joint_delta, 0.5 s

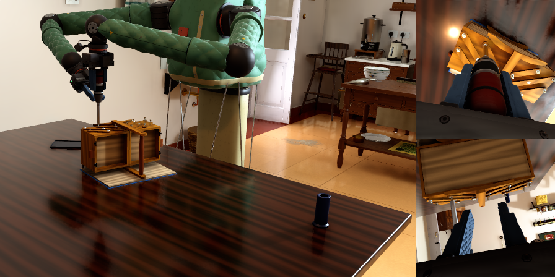R joints 79 53 -99 118 -71 27 140, 673 -46 238, 8 83 -56, -99 10 0, 33. L joints 76 34 -74 102 80 -100 155, 778 82 310, 0 0 -100, -100 0 0, 35. Torso joints 754. Camera 1955 1449 631, -78 -57 -27, -60 80 5

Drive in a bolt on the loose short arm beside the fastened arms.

R500500500500500500499500 L498498499498498501500490
